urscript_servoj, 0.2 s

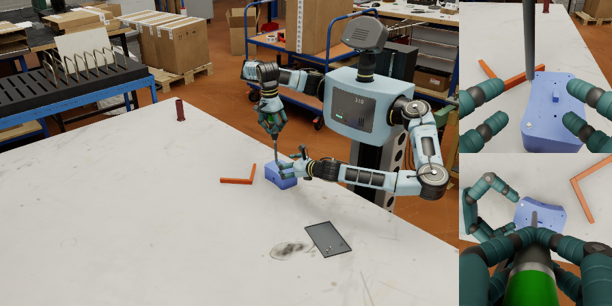R joints 109 39 -82 100 -68 102 -34, 433 -114 243, -2 10 -99, 17 -98 -10, 0, tips 20 -5 125, 19 5 126, -19 11 129, -19 -15 130. L joints 61 45 -77 111 -58 30 -148, 424 -64 111, 2 -95 -30, -100 -2 0, 53, tips 19 35 117, 19 -35 117, -19 -34 118, -19 34 117. Torso joints 560. Base. Camera 1352 833 929, -52 -69 -51, -78 63 -6
servoj([1.9062, 0.6738, -1.4345, 1.7399, -1.1831, 1.7789, -0.5935]) # right
rq_move(255) # right
set_thumb([0.020, -0.005, 0.125]) # right
set_index([0.019, 0.005, 0.126]) # right
set_middle([-0.019, 0.011, 0.129]) # right
set_ring([-0.019, -0.015, 0.130]) # right
servoj([1.0577, 0.7787, -1.3408, 1.9366, -1.0138, 0.5188, -2.5797]) # left
rq_move(134) # left
set_thumb([0.019, 0.035, 0.117]) # left
set_index([0.019, -0.035, 0.117]) # left
set_middle([-0.019, -0.034, 0.118]) # left
set_ring([-0.019, 0.034, 0.117]) # left
set_torso([0.560])
set_base([0.000, 0.000, 0.0000])

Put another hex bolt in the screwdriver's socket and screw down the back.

servoj([1.8864, 0.7962, -1.4666, 1.8614, -1.2460, 1.8116, -0.6300]) # right
set_thumb([0.018, 0.010, 0.117]) # right
set_index([0.019, -0.022, 0.107]) # right
set_middle([-0.019, -0.023, 0.104]) # right
set_ring([-0.019, 0.022, 0.104]) # right
servoj([1.0861, 0.6976, -1.4028, 1.9280, -1.0915, 0.4491, -2.5101]) # left
rq_move(133) # left
set_thumb([0.019, 0.034, 0.118]) # left
set_index([0.019, -0.036, 0.118]) # left
set_middle([-0.019, -0.035, 0.118]) # left
set_ring([-0.019, 0.035, 0.118]) # left
